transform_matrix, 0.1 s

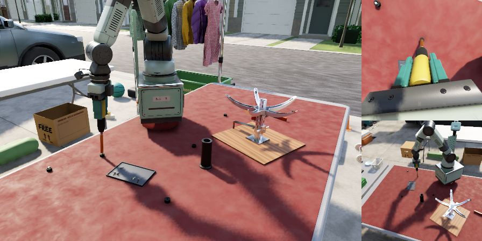R -253 -302 185, -8 2 -100, 34 94 -1, 34. Camera -134 -1239 548, 18 90 -40, 98 -19 1
matrix: -0.937 0.339 -0.084 -0.253 0.339 0.941 0.022 -0.302 0.086 -0.008 -0.996 0.185; gripper: 0.034

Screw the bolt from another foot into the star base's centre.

matrix: -0.937 0.340 -0.084 -0.253 0.339 0.941 0.023 -0.301 0.087 -0.007 -0.996 0.184; gripper: 0.000
